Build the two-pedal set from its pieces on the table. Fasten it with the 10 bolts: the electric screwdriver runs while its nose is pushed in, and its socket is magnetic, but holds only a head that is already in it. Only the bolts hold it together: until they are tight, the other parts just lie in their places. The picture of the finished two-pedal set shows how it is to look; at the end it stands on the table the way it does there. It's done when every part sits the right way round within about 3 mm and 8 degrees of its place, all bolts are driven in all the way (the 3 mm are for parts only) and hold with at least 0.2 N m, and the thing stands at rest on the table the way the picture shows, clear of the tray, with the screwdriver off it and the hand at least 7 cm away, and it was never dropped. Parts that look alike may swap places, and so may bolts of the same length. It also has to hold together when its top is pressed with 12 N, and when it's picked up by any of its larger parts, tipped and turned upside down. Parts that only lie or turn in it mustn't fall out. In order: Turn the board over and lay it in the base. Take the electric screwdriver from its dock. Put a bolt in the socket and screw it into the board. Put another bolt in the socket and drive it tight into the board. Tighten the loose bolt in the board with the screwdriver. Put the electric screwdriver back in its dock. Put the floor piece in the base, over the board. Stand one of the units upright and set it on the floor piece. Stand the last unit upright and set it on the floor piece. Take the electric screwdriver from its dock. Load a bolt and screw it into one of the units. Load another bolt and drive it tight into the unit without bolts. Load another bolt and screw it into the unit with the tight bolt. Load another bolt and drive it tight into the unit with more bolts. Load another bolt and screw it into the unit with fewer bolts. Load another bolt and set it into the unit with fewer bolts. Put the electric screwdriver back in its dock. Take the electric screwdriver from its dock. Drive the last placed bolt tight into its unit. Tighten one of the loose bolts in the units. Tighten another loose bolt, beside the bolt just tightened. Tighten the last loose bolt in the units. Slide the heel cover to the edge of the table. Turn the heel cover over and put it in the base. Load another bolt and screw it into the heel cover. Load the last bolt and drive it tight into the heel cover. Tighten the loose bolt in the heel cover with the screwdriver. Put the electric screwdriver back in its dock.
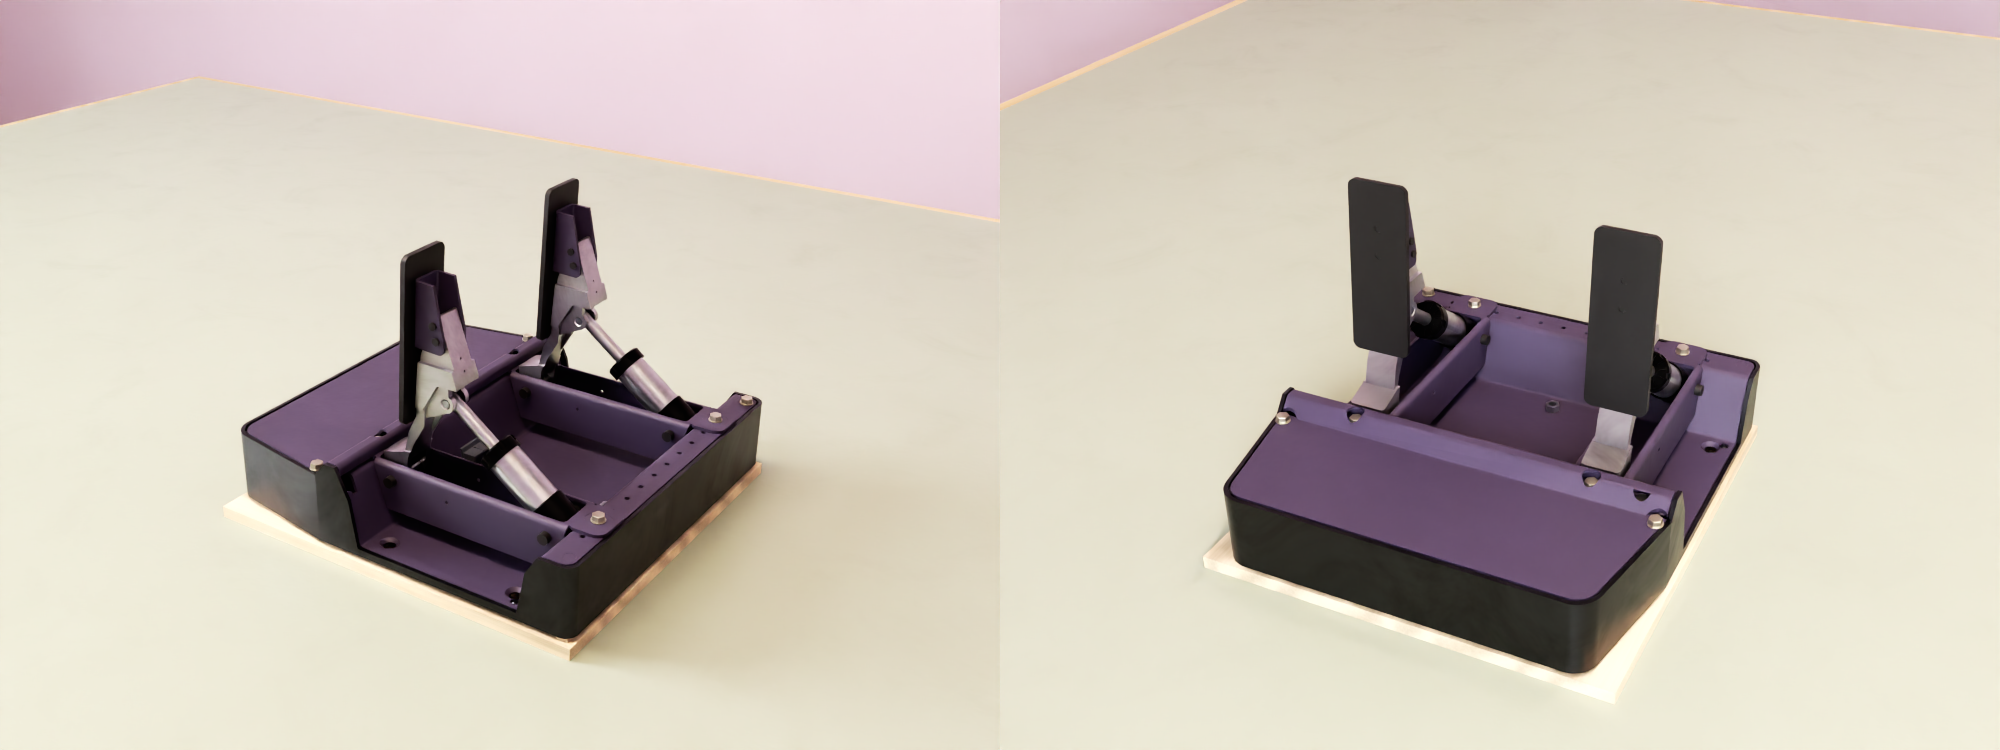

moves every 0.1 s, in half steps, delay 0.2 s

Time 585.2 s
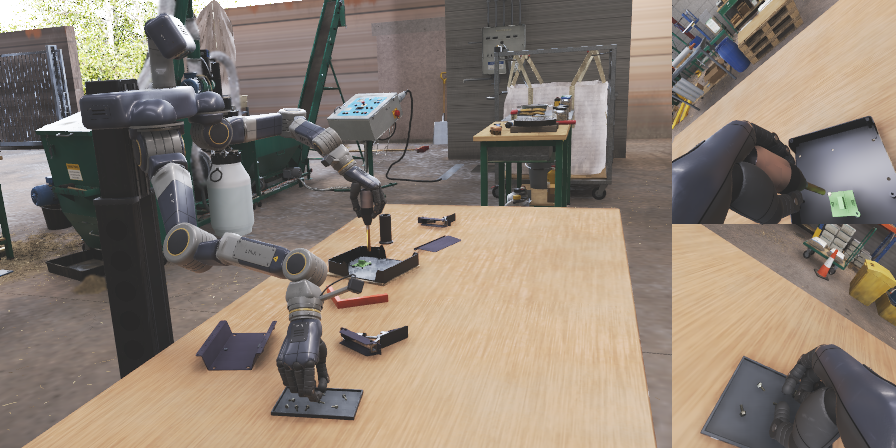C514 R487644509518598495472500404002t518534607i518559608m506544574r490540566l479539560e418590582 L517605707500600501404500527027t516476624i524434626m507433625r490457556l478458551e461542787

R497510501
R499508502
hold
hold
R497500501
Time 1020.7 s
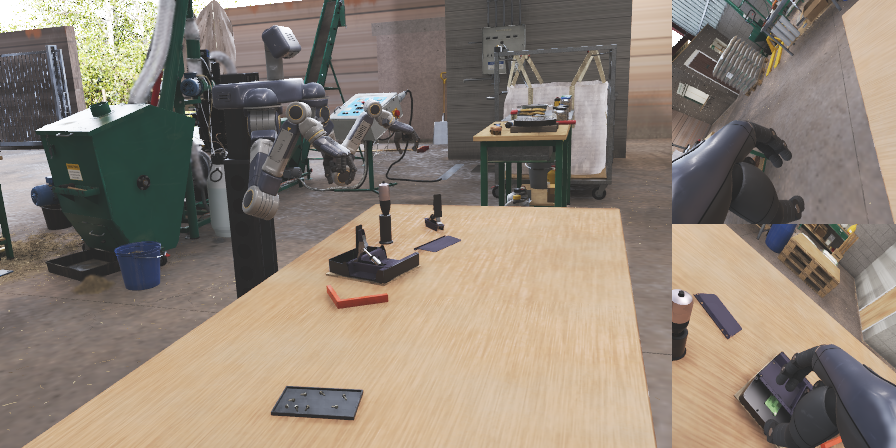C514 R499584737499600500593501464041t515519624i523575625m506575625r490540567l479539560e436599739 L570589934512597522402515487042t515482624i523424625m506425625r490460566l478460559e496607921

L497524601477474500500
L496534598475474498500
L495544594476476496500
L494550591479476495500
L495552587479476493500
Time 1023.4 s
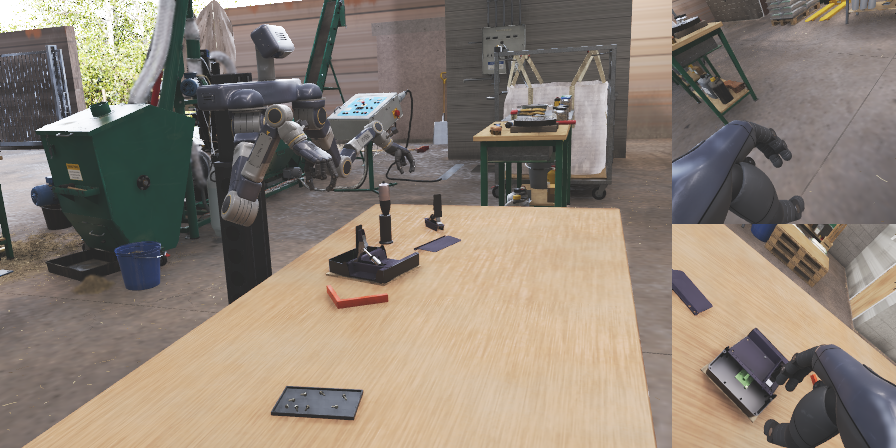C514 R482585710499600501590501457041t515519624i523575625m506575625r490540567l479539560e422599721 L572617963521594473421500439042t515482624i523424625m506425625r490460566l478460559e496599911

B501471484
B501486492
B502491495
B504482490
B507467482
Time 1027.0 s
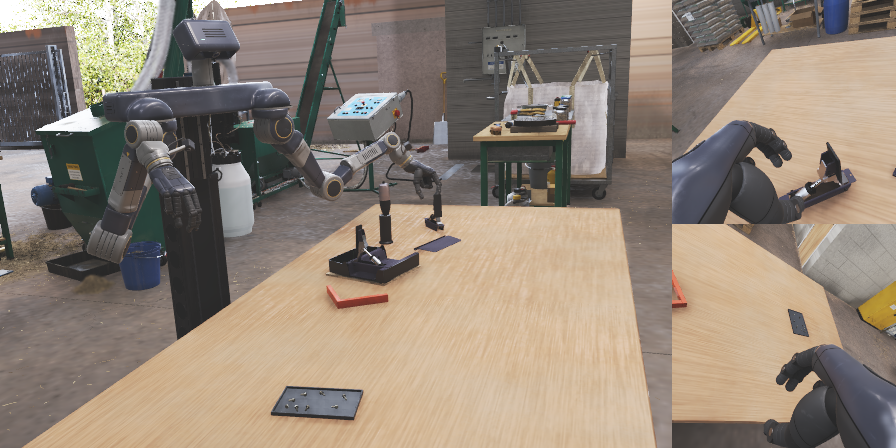C514 R408584615499600501571501429041t515519624i523575625m506575625r490540567l479539560e352599642 L577617823510594468405500468042t515482624i523424625m506425625r490460566l478460559e486598795

L498504499
L499512496
L501530490
L503544486
L502536488500498500500
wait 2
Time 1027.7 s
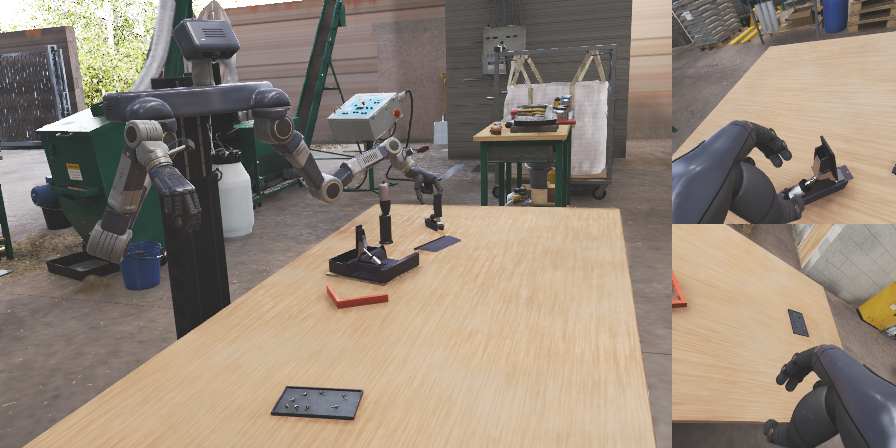C514 R408584615499600501571501429041t515519624i523575625m506575625r490540567l479539560e352599642 L578625820510594468405499468042t515482624i523424625m506425625r490460566l478460559e485601793

hold
hold
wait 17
L498502499
L500512494500502500500
L503522491500504500500
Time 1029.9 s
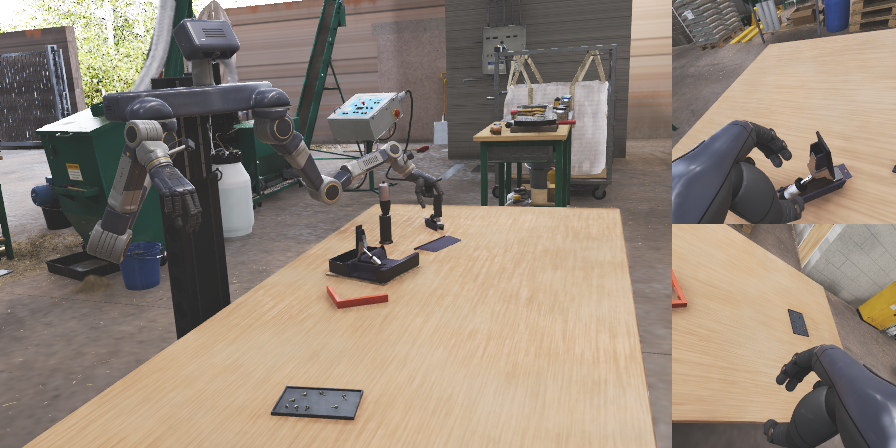C514 R408584615499600501571501429041t515519624i523575625m506575625r490540567l479539560e352599642 L578626820511594468405500468042t515482624i523424625m506425625r490460566l478460559e485601792

L505532487500504500500
L505536485
L503536486
L502536488
L500534487
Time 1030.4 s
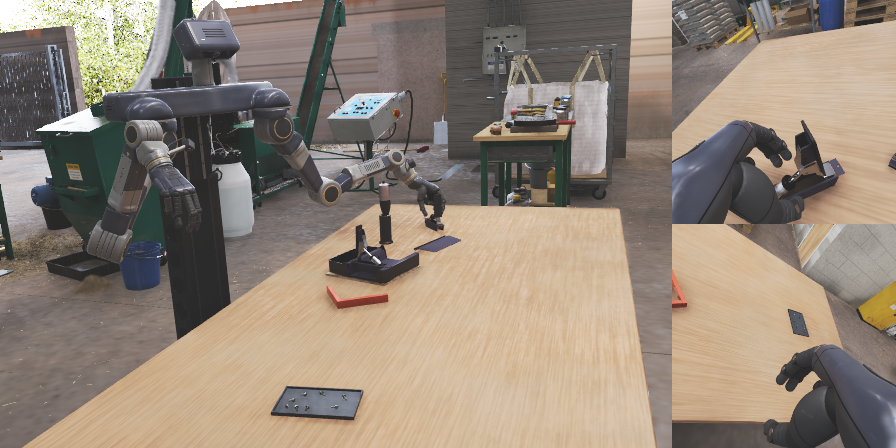C514 R408584615499600501571501429041t515519624i523575625m506575625r490540567l479539560e352599642 L580633817510594468405500470042t515482624i523424625m506425625r490460566l478460559e484602791

L499528489
L501522492
L499516496
L499506497
hold
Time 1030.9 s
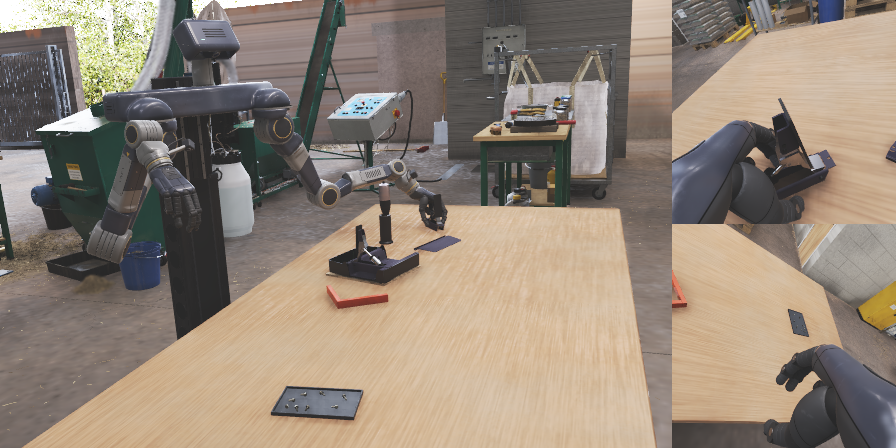C514 R408584615499600501571501429041t515519624i523575625m506575625r490540567l479539560e352599642 L581642814510594468405500470042t515482624i523424625m506425625r490460566l478460559e483604788

Lr500500501
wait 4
Lt500497500i500503500m500503500
Lt500496500i500504500m500505500
Lt500496500i500504500m500505500
Lt500496500i500504500m500505500
Li500504500m500505500
Lt500497500i500504500m500505500
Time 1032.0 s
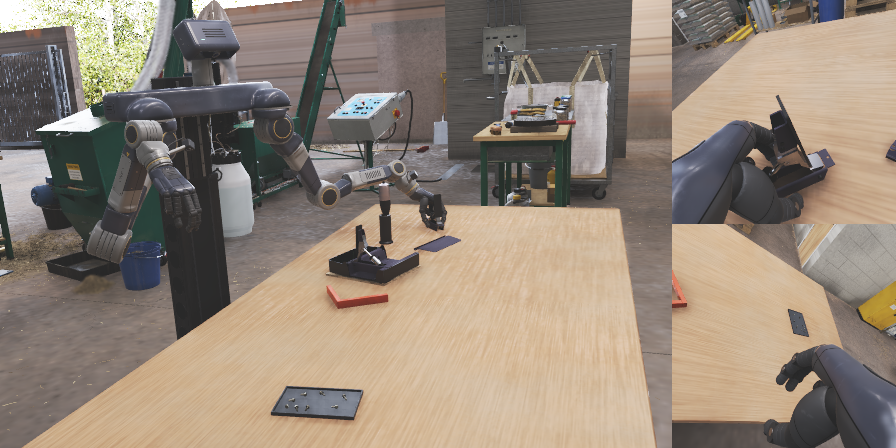C514 R408584615499600501571501429041t515519624i523575625m506575625r490540567l479539560e352599642 L580642814510594468405500470034t515479624i523428625m506430625r490460566l478460559e483604788

Lt500497500i500504500m500505500
Lt500497500i500504500m500500499
Lt500496500i500504500m500500499
Li500499500
Lt499496500
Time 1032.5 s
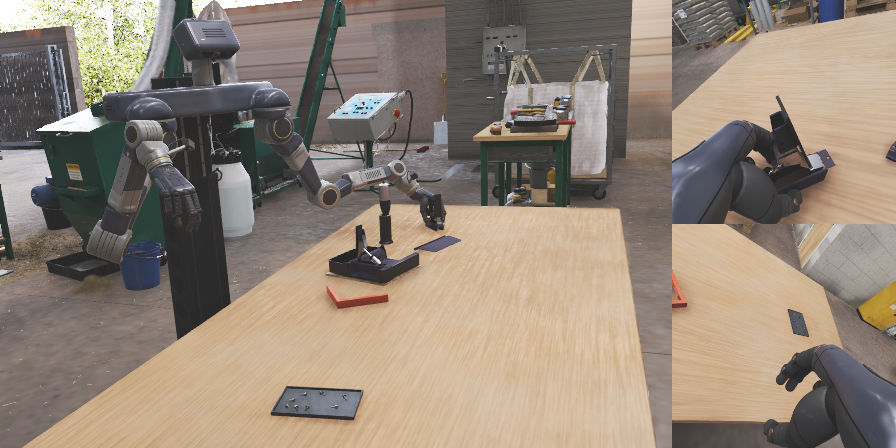C514 R408584615499600501571501429041t515519624i523575625m506575625r490540567l479539560e352599642 L581642814510594468405500470026t516474624i524433625m506433625r490460566l478460559e483604788

Lt500499500i500502500m500501500
Lt500493498i500506499m500504499r500500498l501500499
Lt501486496i499509498m500508497r500500497l501500497
Lt501484495i499509497m500508497
Li499510497m499508497r500500497
Lr500500497l500500498
Ll500500498
Lt502485496r500500497l500500498
Ll500499498
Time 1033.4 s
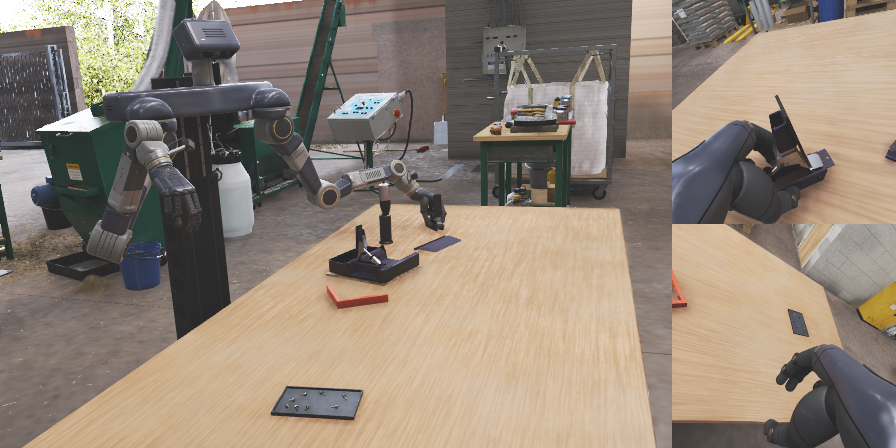C514 R408584615499600501571501429041t515519624i523575625m506575625r490540567l479539560e352599642 L581642814510594468405500470021t515471624i524434625m506434625r490460561l479460556e483604788

Lr500499497l500499498
Ll500499498
Lr500499498l500499498
Lr500499498l500499498
hold
Lr500499499
Lr499498499
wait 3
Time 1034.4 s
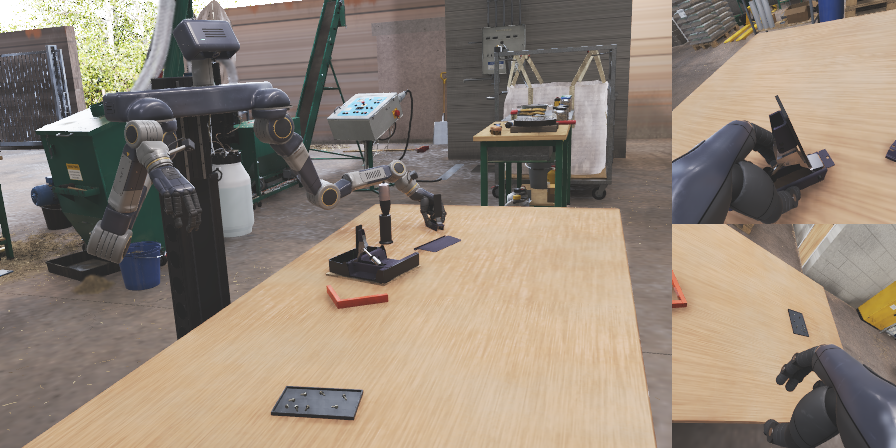C514 R408584615499600501571501429041t515519624i523575625m506575625r490540567l479539560e352599642 L581642814510594468405500470022t515471624i524434625m506434625r490457556l478458551e483604788

L497490501
L497480501
L500460500501502498500i498509498m500507498
L499442497501504498500
L491438482500514500500
L481444464500526500500
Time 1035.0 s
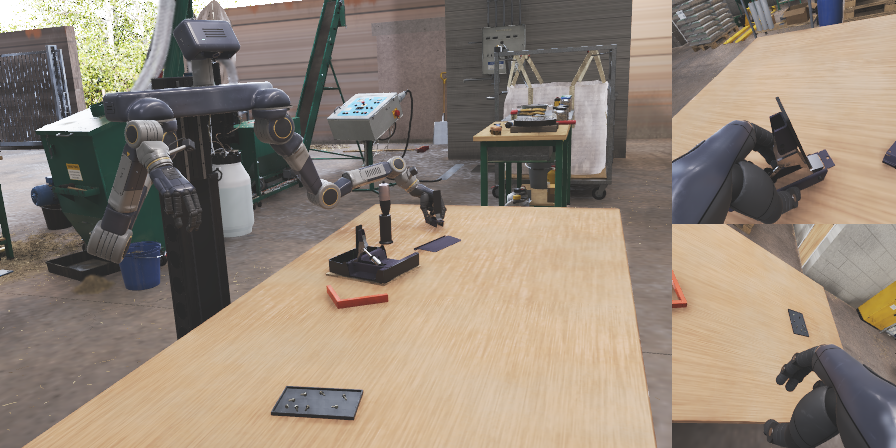C514 R409584615499600501571501429041t515519624i523575625m506575625r490540567l479539560e352599642 L581636814510594468404500471022t515471624i524435625m506434625r489457556l478458551e484604788

L474448447500538500500
L472448435500546500500e503492510
L469448430498550499500
L467454429497550501500
L468460428497550501500
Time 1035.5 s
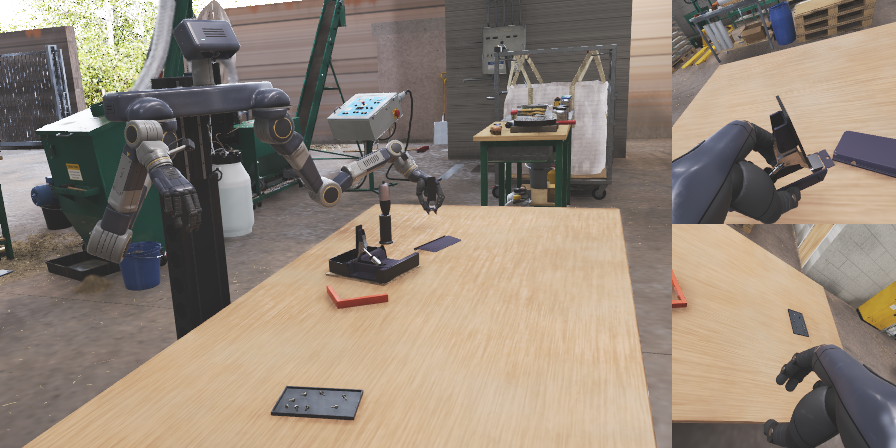C514 R409584615499600501571501429041t515519624i523575625m506575625r490540567l479539560e352599642 L575622801500594467400500502022t515471624i523435626m506434625r489457556l478458551e485602790

L469466426500550500500
L467474423500552500500
L465482422497552501500
L464484426497550501500
L464484426500550500500
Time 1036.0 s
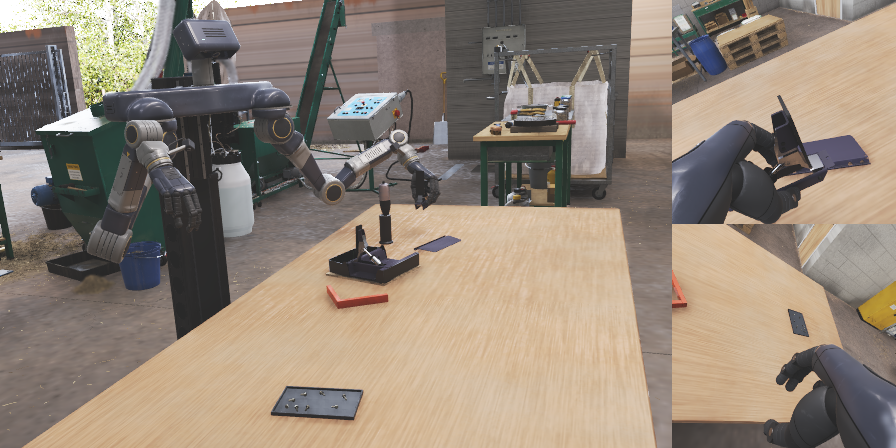C514 R408584615499600501571501429041t515519624i523575625m506575625r490540567l479539560e352599642 L565614779482594471414499551022t515471624i523435626m506434625r489457556l478458551e489600789

L466486427500550500500
L468488428498550499500
L467492429497548501500e518492489
L466496427499548502500
L466498427500550500500e517486500
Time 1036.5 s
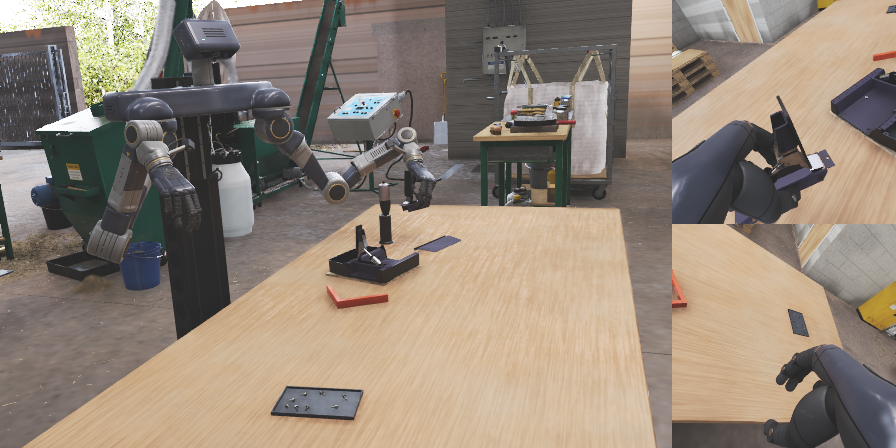C514 R408584615499600501571501429041t515519624i523575625m506575625r490540567l479539560e352599642 L557611761472594481443500582022t515471624i523435625m506434625r489457556l478458551e492599786

L467498425498550499500e518480508
L466500427498548499500e521476507
L467500425498548499500e527474501
L466506427499550502500e532470494
L464512426499550502500e534470488
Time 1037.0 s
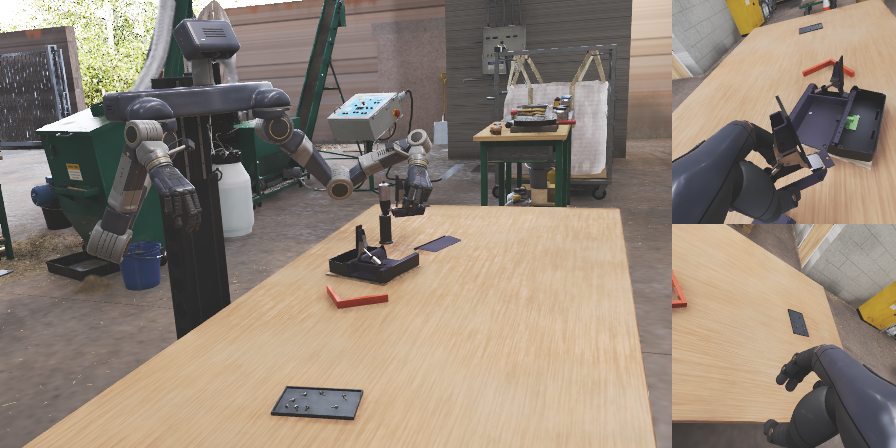C514 R408584615499600501571501429041t515519624i523575625m506575625r490540567l479539560e352599642 L548611741467594496486499599021t515471624i523435625m506434625r489457556l478458551e497595786

L464518426498548499500e534468482
L464524426498548499500e533472471
L463530428500548500500
L465536431500548500500
L468536440498542499500
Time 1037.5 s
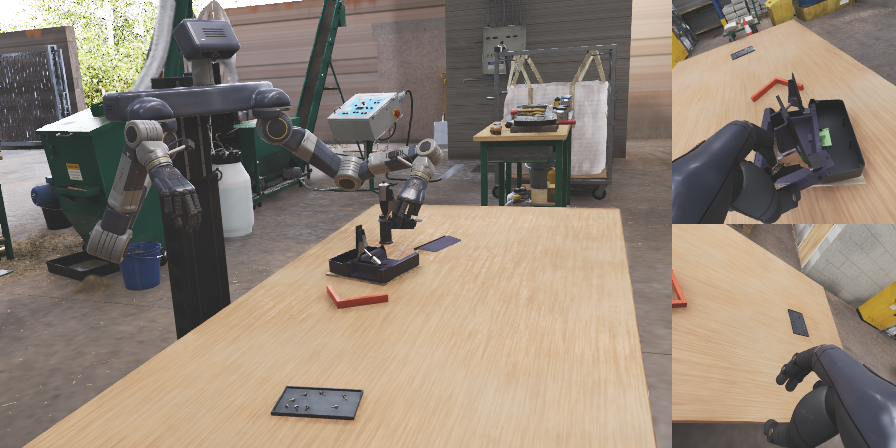C514 R408584615499600501571501429041t515519624i523575625m506575625r490540567l479539560e352599642 L540617721468594512533499594021t515471624i523435625m506434625r489457556l478458551e506587782

L475536451498532499500
L483542469500520500500
L492548487500510500500
L497544497
L498532499
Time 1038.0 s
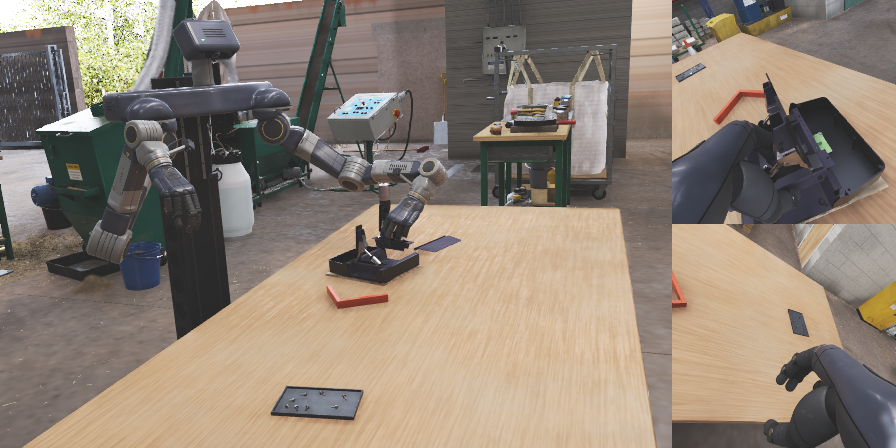C514 R408584614499600501571501429041t515519624i523575625m506575625r490540567l479539560e352599642 L534630708473594521561500579021t515471624i523435625m506434625r489457556l478458551e510586766

L498516499e501498498
hold
L499498502
hold
hold
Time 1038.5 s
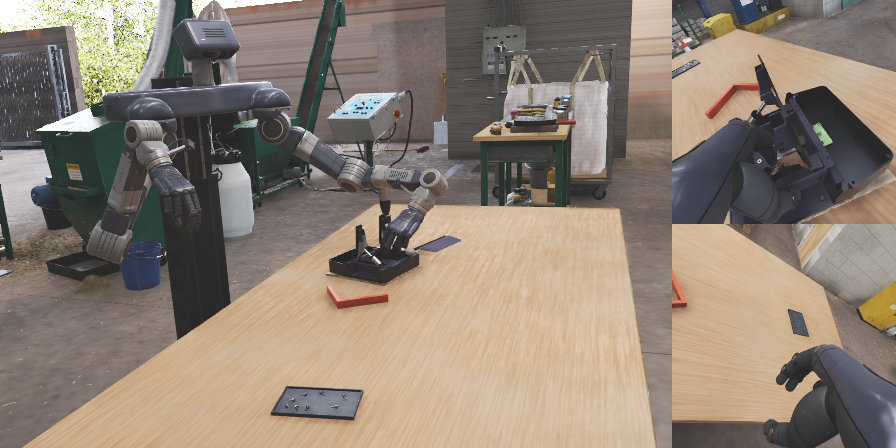C514 R408584614499600501571501429041t515519624i523575625m506575625r490540567l479539560e352599642 L533635708473594521561500579021t515471624i523435625m506434625r489457556l478458551e510586766

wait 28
Li499510497
hold
hold
Li499509497
hold
hold
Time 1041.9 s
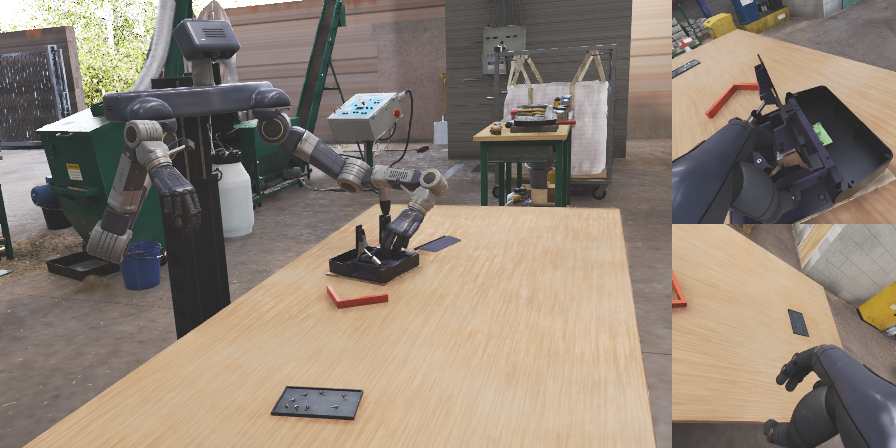C514 R408584614499600501571501429041t515519624i523575625m506575625r490540567l479539560e352599642 L534635708473594521561500579021t515471624i523435625m506435625r489457556l478458551e510587766

hold
hold
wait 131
L497500501499500497500
L495502502498500495500
hold
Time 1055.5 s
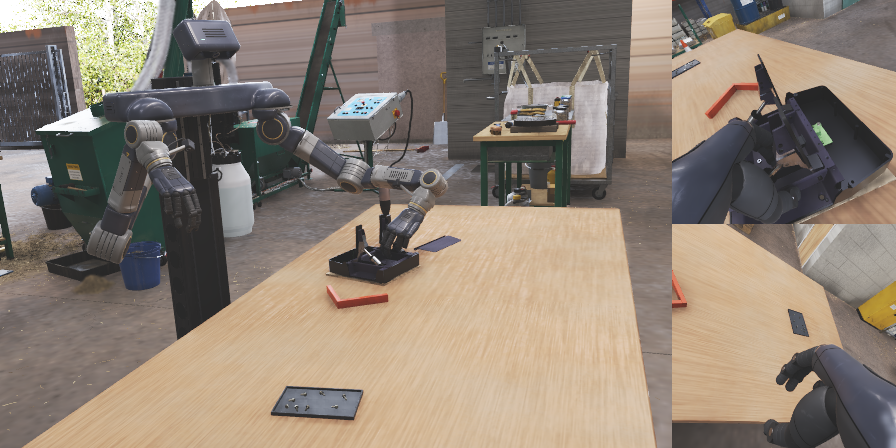C514 R408584614499600501571501429041t515519624i523575625m506575625r490540567l479539560e352599642 L534635708473594521561500579021t515471624i523435625m506435625r489457556l478458551e510587766

hold
hold
hold
hold
hold
hold
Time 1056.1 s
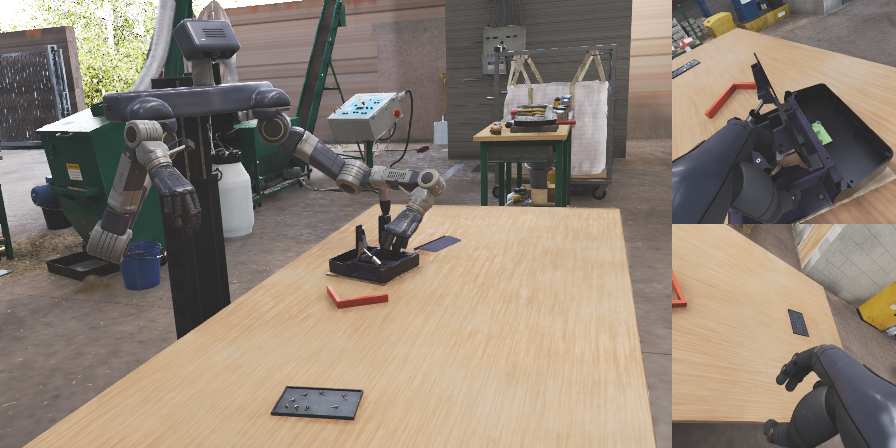C514 R408584614499600501571501429041t515519624i523575625m506575625r490540567l479539560e352599642 L533635708475595520561499579021t515471624i523435625m506435625r489457556l478458551e509588767

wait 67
Lt503484495
hold
hold
Lt502484495
hold
hold
hold
hold
hold
hold
Lt501484495
hold
hold
hold
